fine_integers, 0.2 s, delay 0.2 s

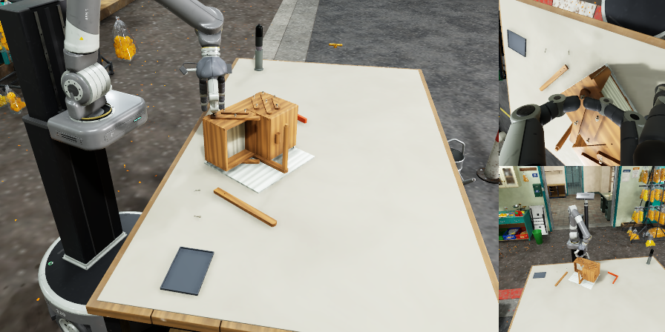R 437 166 200, 24 -34 -91, -53 74 -42, 3, tips 0 -15 158, 30 124 157, 0 12 160, -30 125 157. Base. Camera 1168 -934 855, -40 73 -55, 88 48 0
43668,16595,20034,-8965,28102,-6165,328,0,-1452,15766,3034,12401,15743,0,1206,15971,-3034,12460,15685,0,0,0

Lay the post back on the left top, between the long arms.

43627,16699,20474,-8964,28104,-6172,718,0,-1652,15766,3034,12401,15790,0,1406,15971,-3034,12393,15679,0,5,-1
